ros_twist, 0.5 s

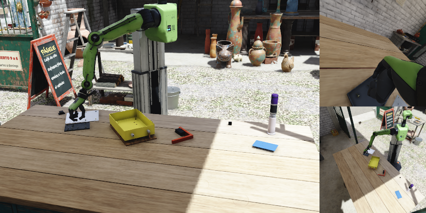R 63 -709 810, 15 -1 -99, -2 -100 1, 3, tips 17 34 106, 18 60 108, 6 44 74, -10 40 66. Base. Camera 1738 -1516 1590, -70 61 -37, 66 75 -3

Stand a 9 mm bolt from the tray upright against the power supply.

twist: {linear: {x: -0.033, y: -0.005, z: -0.065}, angular: {x: 0.03, y: -0.03, z: 0.09}}
gripper: {position: 0.003}
thumb: {thumb_x: 0.000, thumb_y: 0.000, thumb_z: 0.000}
index: {index_x: 0.000, index_y: 0.000, index_z: 0.000}
middle: {middle_x: 0.000, middle_y: 0.000, middle_z: 0.000}
ring: {ring_x: 0.000, ring_y: 0.000, ring_z: 0.000}
cmd_vel: {linear: {x: 0.000, y: 0.000}, angular: {z: 0.000}}
